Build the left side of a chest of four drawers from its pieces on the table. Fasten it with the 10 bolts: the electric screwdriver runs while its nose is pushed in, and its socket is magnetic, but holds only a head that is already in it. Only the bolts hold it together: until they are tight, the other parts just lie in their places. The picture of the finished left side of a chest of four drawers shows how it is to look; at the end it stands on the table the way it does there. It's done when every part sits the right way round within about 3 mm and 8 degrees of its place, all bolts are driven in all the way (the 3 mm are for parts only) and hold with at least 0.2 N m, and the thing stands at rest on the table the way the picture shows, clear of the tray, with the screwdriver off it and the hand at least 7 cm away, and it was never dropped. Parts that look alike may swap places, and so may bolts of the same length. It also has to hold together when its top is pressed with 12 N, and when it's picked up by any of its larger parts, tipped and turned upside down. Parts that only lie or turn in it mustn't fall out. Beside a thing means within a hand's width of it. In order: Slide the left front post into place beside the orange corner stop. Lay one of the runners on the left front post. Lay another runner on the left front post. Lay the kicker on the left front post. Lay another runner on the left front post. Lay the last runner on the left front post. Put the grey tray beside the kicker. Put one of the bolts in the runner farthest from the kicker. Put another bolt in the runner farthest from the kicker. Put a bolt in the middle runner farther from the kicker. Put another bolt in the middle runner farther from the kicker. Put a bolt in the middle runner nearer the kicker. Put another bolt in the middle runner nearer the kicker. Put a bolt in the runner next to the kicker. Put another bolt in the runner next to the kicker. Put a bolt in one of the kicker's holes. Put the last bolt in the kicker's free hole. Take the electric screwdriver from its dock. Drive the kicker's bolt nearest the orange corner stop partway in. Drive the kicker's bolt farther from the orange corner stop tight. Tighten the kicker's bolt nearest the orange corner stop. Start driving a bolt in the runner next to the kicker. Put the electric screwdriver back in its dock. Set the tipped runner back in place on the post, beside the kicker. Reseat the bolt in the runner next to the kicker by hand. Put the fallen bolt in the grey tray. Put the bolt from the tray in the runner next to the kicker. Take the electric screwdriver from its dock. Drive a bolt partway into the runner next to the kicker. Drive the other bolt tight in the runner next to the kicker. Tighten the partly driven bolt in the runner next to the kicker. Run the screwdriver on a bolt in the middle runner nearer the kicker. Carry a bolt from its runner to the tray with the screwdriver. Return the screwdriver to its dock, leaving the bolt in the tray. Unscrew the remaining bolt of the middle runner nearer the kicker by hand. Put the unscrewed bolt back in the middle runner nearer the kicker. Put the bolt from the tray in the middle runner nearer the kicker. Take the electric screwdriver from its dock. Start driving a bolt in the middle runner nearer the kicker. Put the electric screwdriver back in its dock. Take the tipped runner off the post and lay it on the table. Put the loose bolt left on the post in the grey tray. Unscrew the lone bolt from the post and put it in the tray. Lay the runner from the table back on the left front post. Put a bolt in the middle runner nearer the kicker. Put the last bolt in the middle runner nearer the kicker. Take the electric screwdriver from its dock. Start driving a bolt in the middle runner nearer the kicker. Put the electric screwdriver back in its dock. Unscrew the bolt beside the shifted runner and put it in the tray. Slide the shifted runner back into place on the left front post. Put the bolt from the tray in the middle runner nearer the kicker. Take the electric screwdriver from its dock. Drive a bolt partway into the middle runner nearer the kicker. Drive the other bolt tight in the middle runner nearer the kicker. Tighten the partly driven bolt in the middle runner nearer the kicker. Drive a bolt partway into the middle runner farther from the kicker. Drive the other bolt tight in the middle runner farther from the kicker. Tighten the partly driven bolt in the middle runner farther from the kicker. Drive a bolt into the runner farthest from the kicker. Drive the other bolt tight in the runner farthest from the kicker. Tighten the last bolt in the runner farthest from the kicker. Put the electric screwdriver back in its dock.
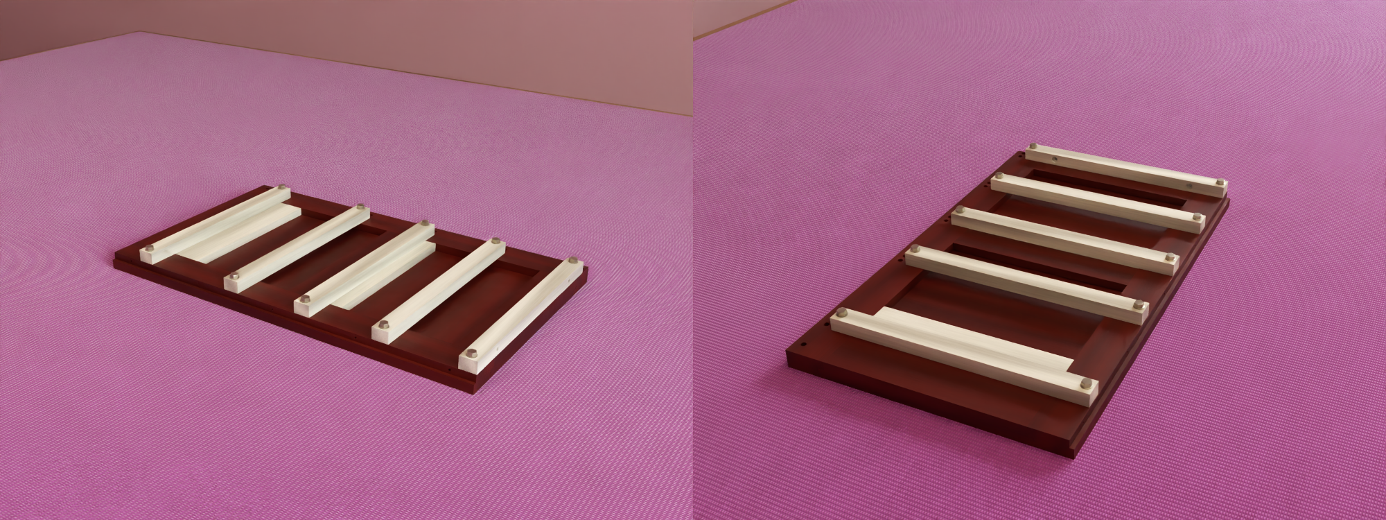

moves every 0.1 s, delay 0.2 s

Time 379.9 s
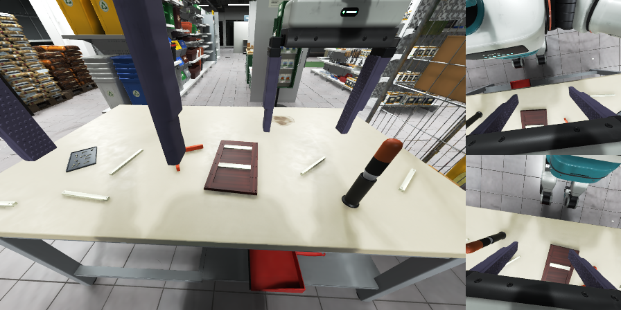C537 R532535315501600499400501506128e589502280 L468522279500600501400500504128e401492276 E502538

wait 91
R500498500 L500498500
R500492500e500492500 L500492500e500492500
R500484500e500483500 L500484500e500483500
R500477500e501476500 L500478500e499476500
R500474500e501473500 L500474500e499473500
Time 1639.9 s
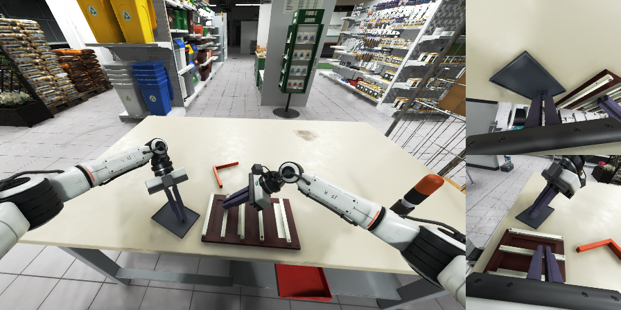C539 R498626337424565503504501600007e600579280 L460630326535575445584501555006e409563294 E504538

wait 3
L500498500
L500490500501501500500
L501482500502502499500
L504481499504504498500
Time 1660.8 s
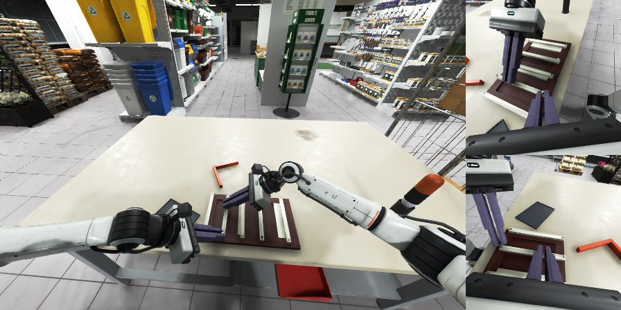C539 R498626337424565503504501600007e600579280 L496624311560575530546499411006e385565269 E504538

hold
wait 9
E488500
E463500
E437500
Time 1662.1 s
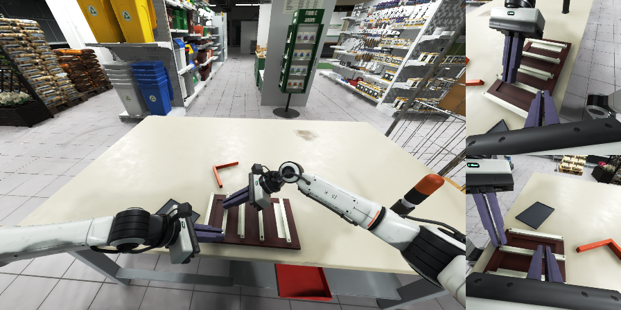C539 R498626337424565503504501600007e600579280 L496624311560575530546499411006e385565269 E504538

E425500
E436500
hold
hold
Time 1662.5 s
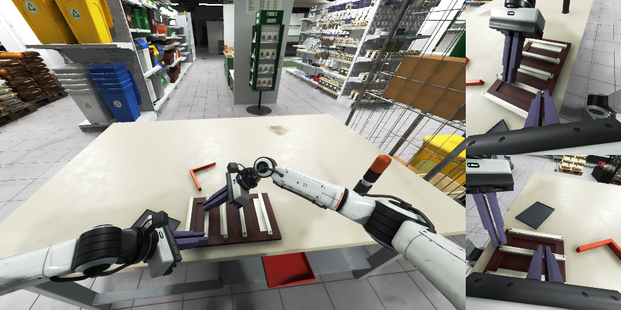C537 R475624334425565491489501599007e584578294 L477622308554575538559499419006e373564249 E492538

hold
hold
hold
hold
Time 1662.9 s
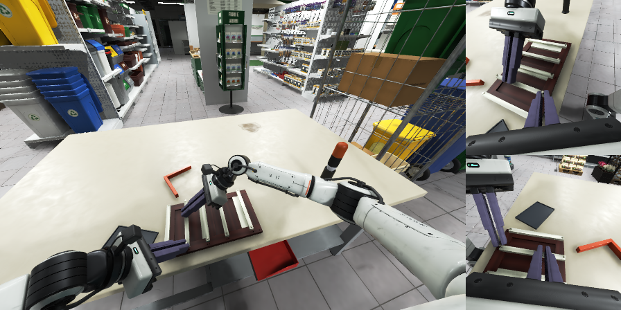C538 R457623327427565479473501596007e571576305 L463621302547575547571499430006e371562227 E484538

hold
hold
hold
hold
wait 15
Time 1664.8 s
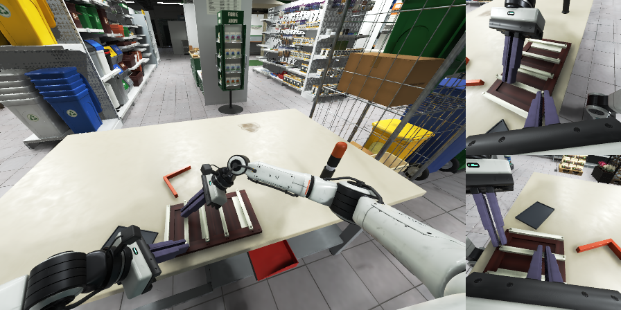C538 R457623327427565479473501596007e571576305 L463621302547575547571499430006e371562226 E484538

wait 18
L500501500
L500503501500500500515
L500503501500500500505
hold
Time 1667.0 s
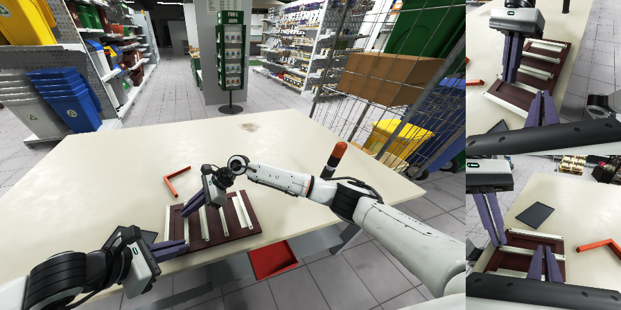C538 R457623327427565479473501596007e571576305 L463621302547575547571499430006e371562226 E484538

hold
hold
R502500500 L498494499
R504490500500501498540 L495486497
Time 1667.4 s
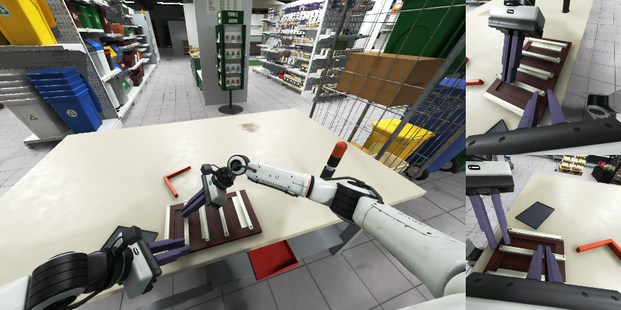C538 R457623327427565479473501596007e571576305 L463622302547575547571499430012e371563226 E484538

R510476502501502499540 L488478503e493481496
R521466504501502500540 L481473512
R532465507500503500540 L476473520
R538467508499504500540 L475476523
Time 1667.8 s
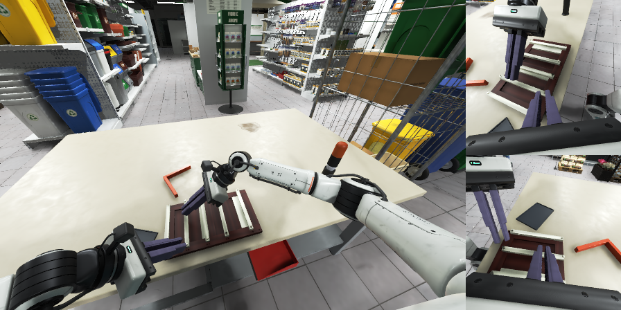C538 R459618327428567480474501597007e574574306 L461616302547575547571499430011e369558225 E484538

R540468508499504501540 L480481519
R541468509500504501523 L486488512
R541469508500504500500 L492493506
R541469508499504500500 L497498502
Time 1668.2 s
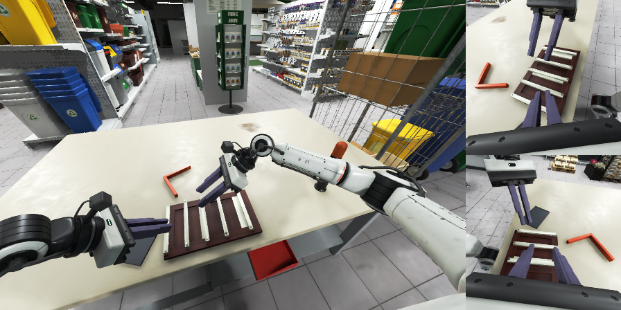C538 R475603330427566484480501598047e589567304 L451605310547575547571499430011e367551224 E484538

R541470508499503500500
R541469508500503500500
R541469508500504500500
R542469509500504501500
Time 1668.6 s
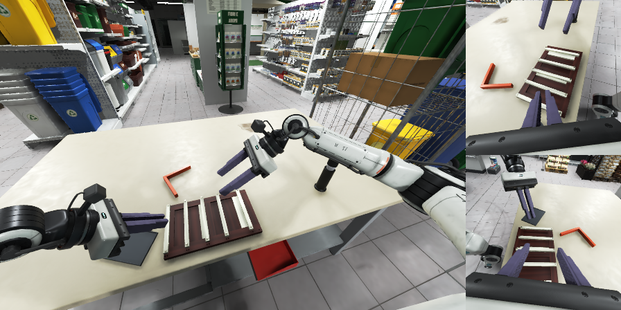C538 R493589333426566489486501599070e603559299 L449604312547575547571499430011e367550224 E484538

R542469509499504501500
R541469509499504500500
R541469509500504500500
R542470509500505500500
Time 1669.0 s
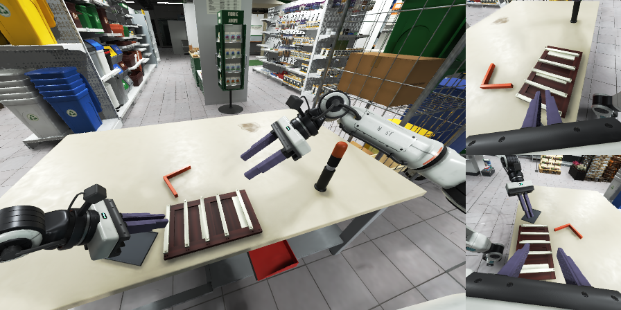C538 R512575337424565494493501600070e614552291 L449604312547575547571499430011e367550224 E484538

R543475509500505500500
R545481510500504500500
R548488511500504500500
R550495511500505500500
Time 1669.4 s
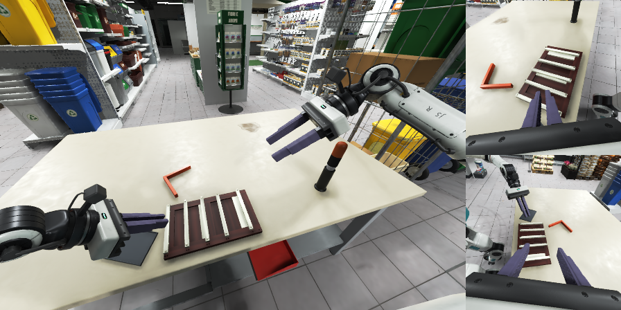C538 R530562340424565500500501600070e621546284 L449604312547575547571499430011e367550224 E484538

R551499511500506500500
R551501512499506500500
R551501512500506500500
R551501511500505500500
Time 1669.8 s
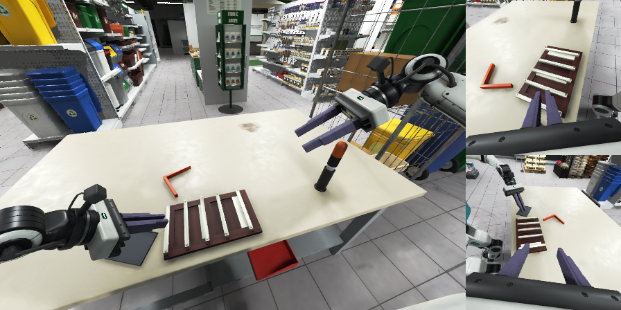C538 R552559345424565506508501600070e627541275 L449604312547575547571499430011e367550224 E484538

R552500510500505500500
R552501511500506500500
R552501511500506500500
R552501511500505500500e497499506
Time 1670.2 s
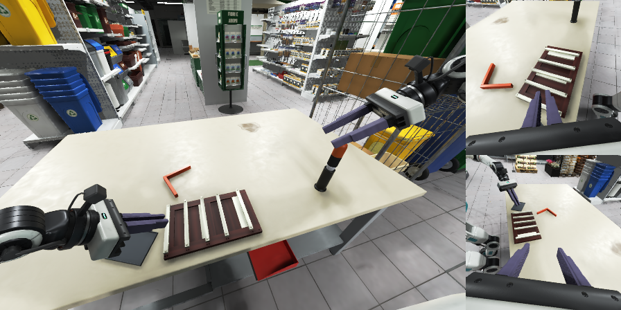C538 R575559349424564512516501599070e629539270 L449604312547575547571499430011e367550224 E484538

R552500511500505499500
R552501512500506499500
R539514509499505499500
R522530506
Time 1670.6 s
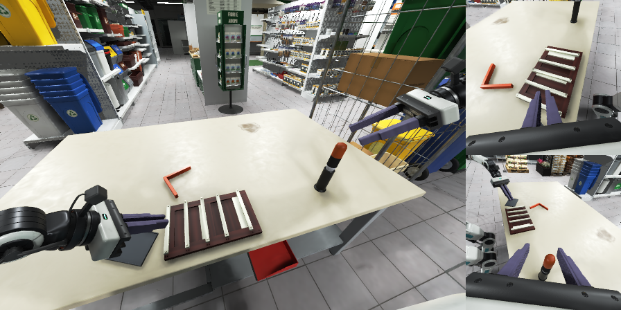C538 R598560353425563518524501597070e628539272 L449604312547575547571499430011e367550224 E484538

R505536505500501499500
R492534505
R486526504
R486517504
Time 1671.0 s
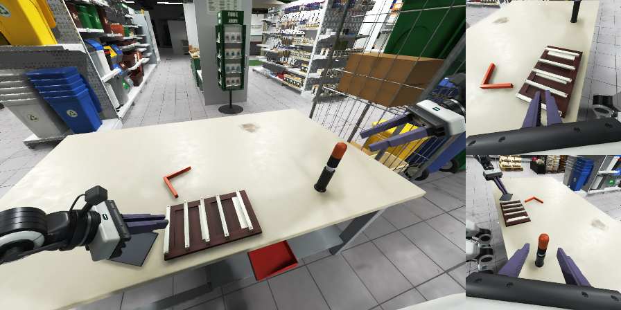C538 R609570356426564521528501596070e627542276 L449605312547575547571499430011e367551224 E484538

R490508503
hold
hold
R500500500
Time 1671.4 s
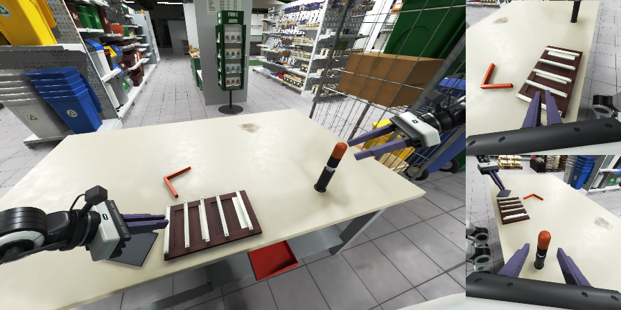C538 R604578358426564521528501596070e628543273 L449605312547575547571499430011e367551224 E484538

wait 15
R498502501
R491508502
R484514504
R480517505
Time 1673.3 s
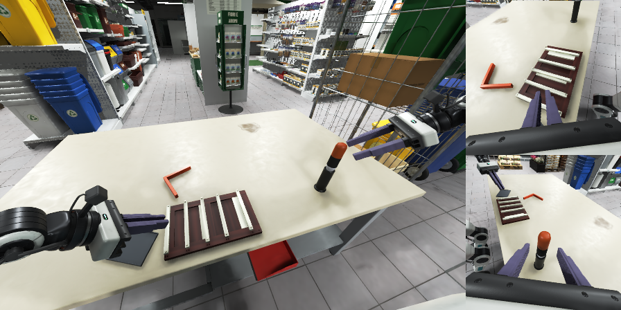C538 R603578358426564522529501596070e628543273 L449605312547575547571499430011e367551224 E484538

R479518506
R481516505
R484513504
R488510503
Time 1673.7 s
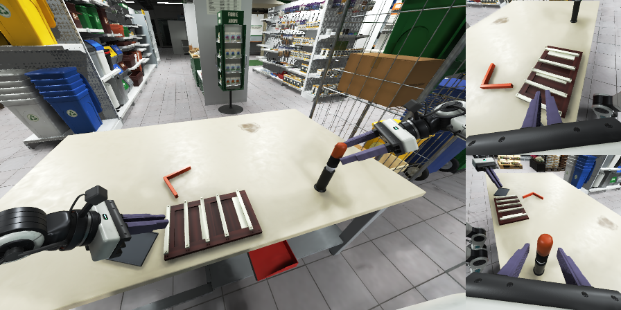C538 R595585360426564521529501596070e628544273 L449605312547575547571499430011e367551224 E484538

R492507502
R496504501
hold
hold
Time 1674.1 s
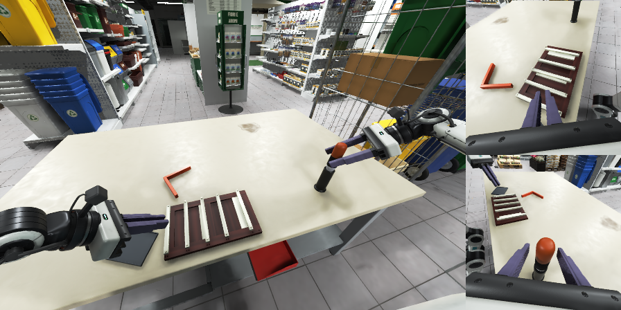C538 R590590362426564521529501596070e628546273 L449605312547575547571499430011e367551224 E484538

R501500500500500500460
R501500500500500500460
R500499500500500500460
hold
R500500500500500500460
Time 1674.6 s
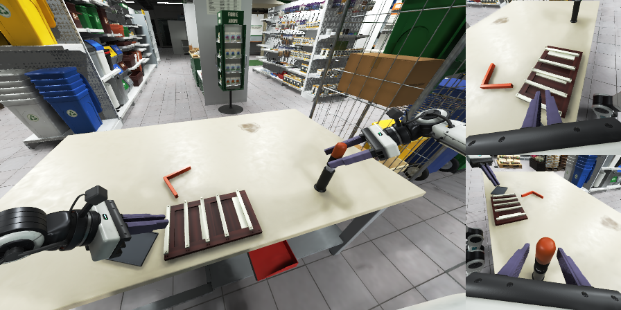C538 R589590362426564521529501596070e628546273 L449605312547575547571499430011e367551224 E484538

R500500500500500500460
hold
hold
hold
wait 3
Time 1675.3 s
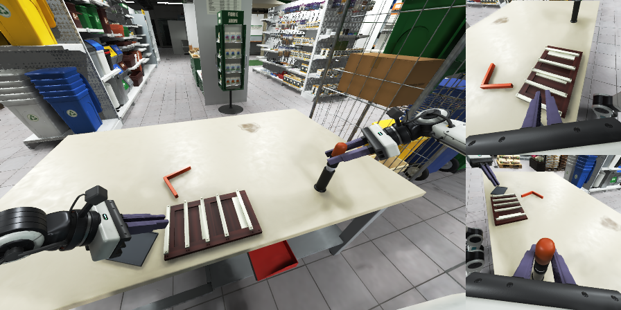C538 R589590362426564522529501596036e628546273 L449605312547575547571499430011e367551224 E484538

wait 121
E503500
E519500
E540500
E550500
E541500
hold
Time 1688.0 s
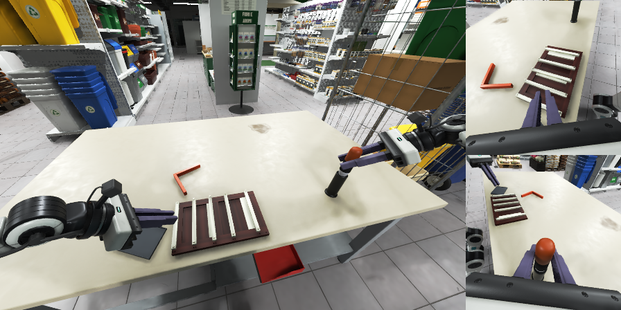C539 R599595357427564525533501594036e633550267 L456609315549575545568499427011e370555230 E490538

hold
hold
hold
hold
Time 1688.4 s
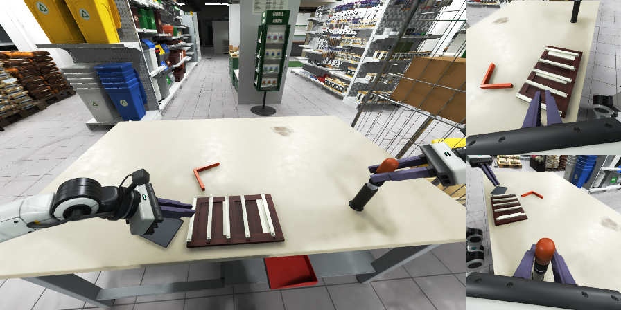C537 R615591344432564535547501589036e635547249 L467606322555575537557499418011e370552251 E496538

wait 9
R500498500
R500494500
R500485500
R500476500
R501469500
R500464500
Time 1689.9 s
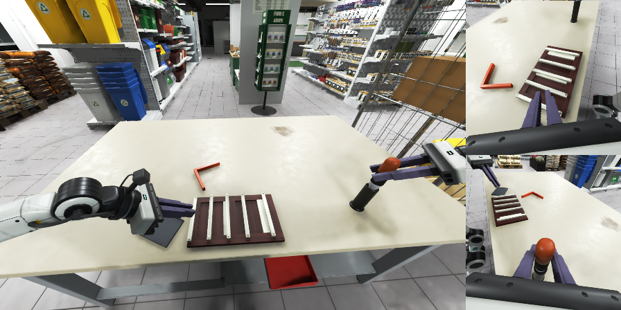C537 R615589343432564535547501588036e635547249 L467606322555575537556499417011e370552251 E496538

R500462500
R500463500
R500466501
R499469501 L500500500500500500503
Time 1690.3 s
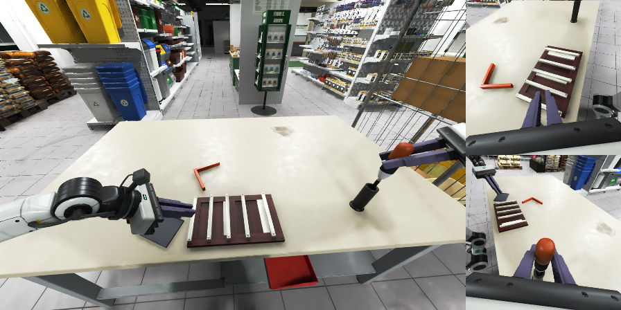C537 R615575343432564535547501588036e635545250 L467606322555575537556499417011e370552251 E496538

R499473500 L502502502500503499500
R497477499 L506505503500506499500
R487483500501499500500 L510509505500511499500
R474488501501498501500e501497498 L514512507500515499495
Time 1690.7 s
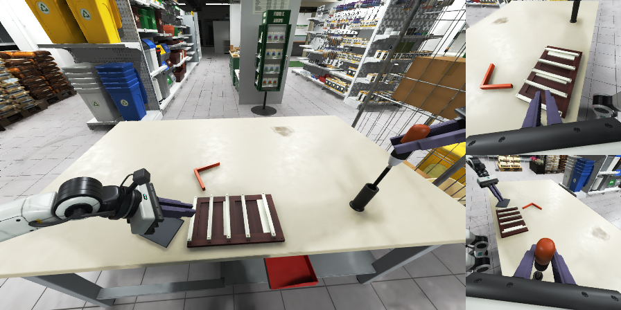C537 R615561343432564535547501588036e634543254 L468606322556574536555499416011e370552252 E496538

R462496502500497502500 L516514509500517497500
R453503502500496503500 L517515509501517497500
R449507501501495503500 L516515509502517497504
R449506500501495503500 L516514509502517496500
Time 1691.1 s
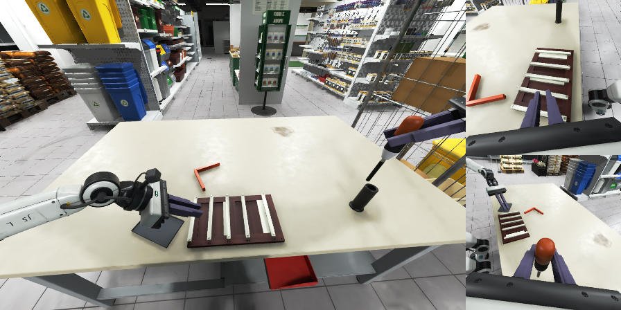C538 R605559343430563534544501590036e634545254 L474614324564573523537497407014e375558257 E496538

R449506501501496503500 L514513507502515496500
R448508501500496503500e498505507 L510514505501510498500
R448508501500495503500 L505514503501505499500
R448507502501495503500 L501513501
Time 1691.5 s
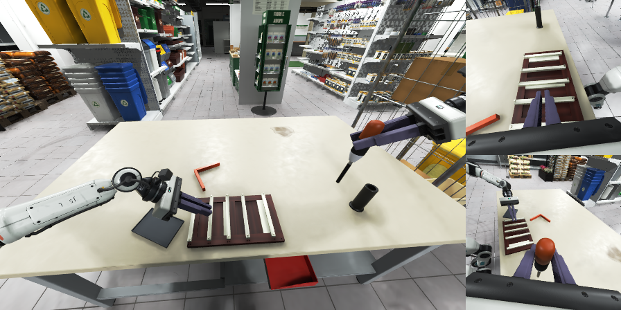C538 R583563344426560530538502592036e634548254 L481620328572568508513498401008e384566265 E496538

R448507501501496502500 L500508500
R449508501501496502500 L500505500500500500500
R449507502501496503500 L499506500
R448508502501495503500 L499507499
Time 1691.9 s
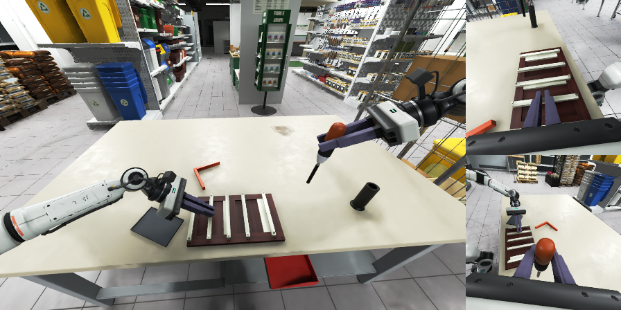C537 R560562345422557525532502595036e631548260 L482621330574567505508499400008e385566268 E496538

R448507501501495503500
R448506501501496503500
R449506501501496503500
R450507501501496503500
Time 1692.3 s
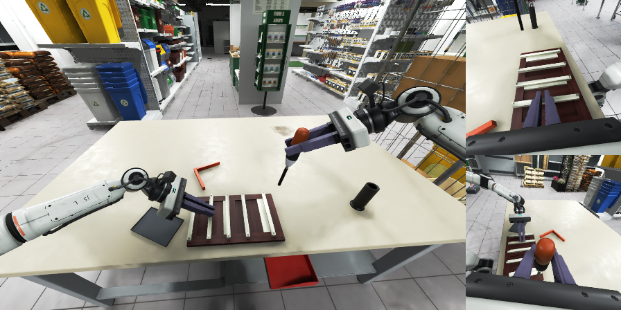C537 R537566346418554520525502597036e625553270 L482621331574567505508499400008e385566269 E496538

R450508502501496503500
R449508501501496503500
R449507502501497503500
R450507502501497502500e471505522
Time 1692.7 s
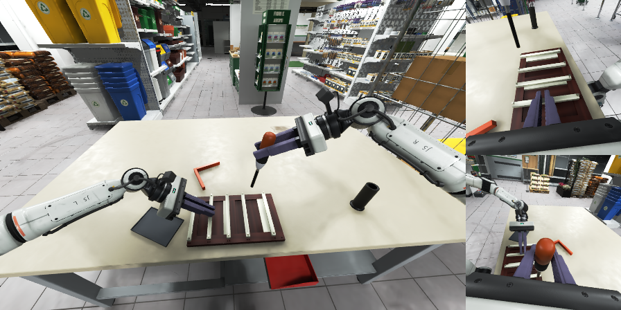C537 R514570346415550515519502598036e616558280 L482621330574567505508499400008e385566269 E496538

R452507502501496502500
R456508502501496503500
R468511502
R481514502500499501500
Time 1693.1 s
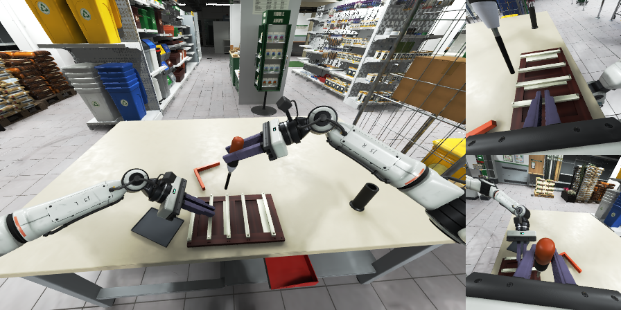C537 R492574347412547510513501599036e603563290 L482622330574567505508499400008e386567269 E496538

R492514501
R497514501
R500510501
R500505501
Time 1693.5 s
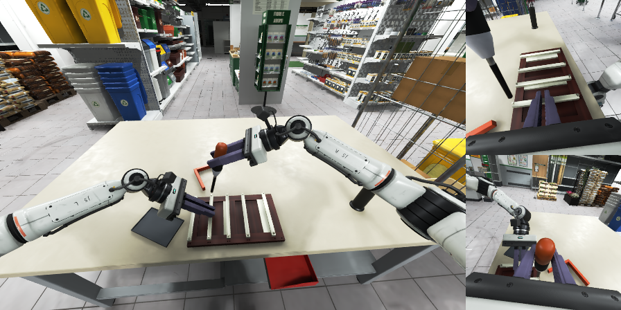C537 R482579347411545508510501599036e596566292 L482622330574567505508499400008e386567269 E496538

R501502500
R501502500
hold
hold
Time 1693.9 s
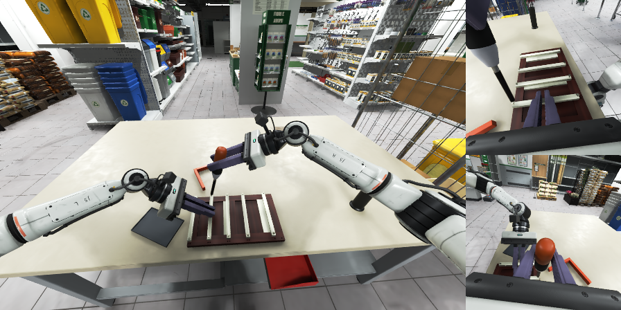C537 R482582347411545508510501599036e596568292 L482622330574567505508499400008e386567269 E496538

hold
hold
hold
hold
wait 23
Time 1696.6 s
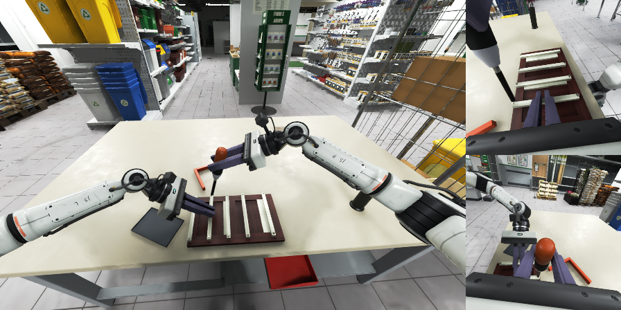C537 R482583347411545508510501599036e596568292 L482622330574567505508499400008e386567269 E496538

hold
hold
hold
hold
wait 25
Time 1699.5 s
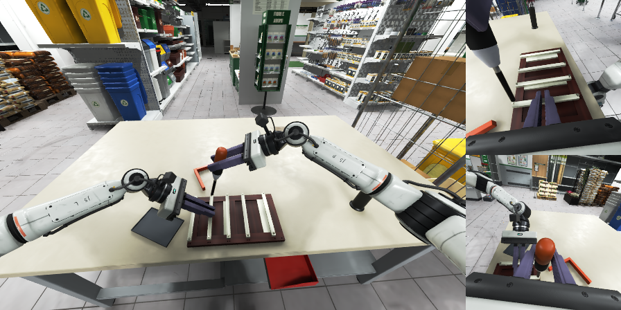C537 R482583347411545508510501599036e596568292 L482622330574567505508499400008e386567269 E496538

hold
hold
hold
hold
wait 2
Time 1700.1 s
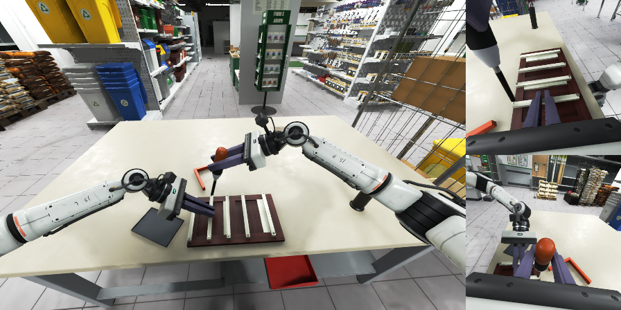C537 R482583347411545508510501599036e596568292 L482622330574567505508499400008e386567269 E496538

hold
hold
hold
hold
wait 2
